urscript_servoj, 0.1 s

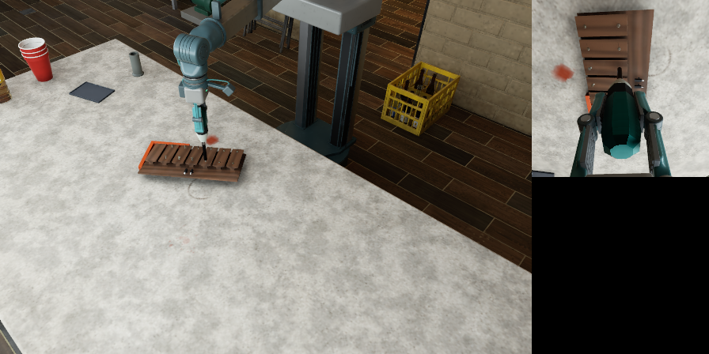R joints -18 90 188 188 0 -89 71, 849 258 182, 1 1 -100, 80 60 2, 33. Torso joints 685. Base. Camera 1465 1122 936, -52 -51 -68, -70 72 0
servoj([-0.3112, 1.5644, 0.188, 0.188, 0.0062, -1.5491, 1.2389])
rq_move(167)
set_torso([0.685])
set_base([0.000, 0.000, 0.0000])

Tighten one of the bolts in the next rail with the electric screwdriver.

servoj([-0.3113, 1.5669, 0.188, 0.188, 0.0064, -1.5512, 1.2389])
rq_move(215)
